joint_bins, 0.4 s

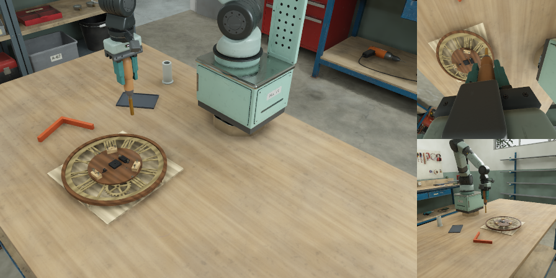R joints 67 30 57 126 -38 44 108, 347 -159 249, 0 0 -100, -100 4 0, 34. Camera 889 698 791, -57 -54 -62, -70 71 2

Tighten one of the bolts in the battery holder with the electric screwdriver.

68 157 98 97 114 130 179 1
